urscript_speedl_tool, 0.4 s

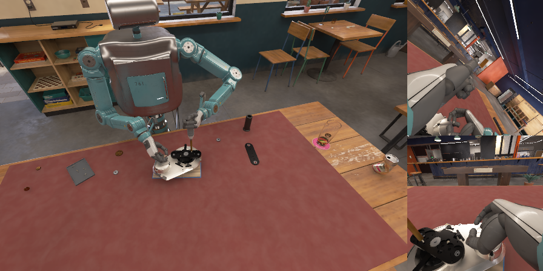R -173 747 587, 69 73 3, 7 -2 -100, 4, tips 18 33 106, 18 61 108, 6 43 74. L -116 563 639, -95 -8 -29, -29 3 96, 0, tips 65 -95 79, 21 -37 72, 5 -36 69. Base. Camera 850, 0 71 70, 100 -1 0

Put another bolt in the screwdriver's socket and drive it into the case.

speedl(in_tool([0.000, 0.000, 0.000, 0.00, 0.00, 0.00]), a=5) # right
rq_move(243) # right
set_thumb([0.000, 0.000, 0.000]) # right
set_index([0.000, 0.000, 0.000]) # right
set_middle([0.000, 0.000, 0.000]) # right
speedl(in_tool([-0.006, -0.001, 0.000, 0.00, 0.00, 0.00]), a=5) # left
rq_move(255) # left
set_thumb([0.000, 0.000, 0.000]) # left
set_index([0.000, 0.000, 0.000]) # left
set_middle([0.000, 0.000, 0.000]) # left
set_base([0.000, 0.000, 0.000])
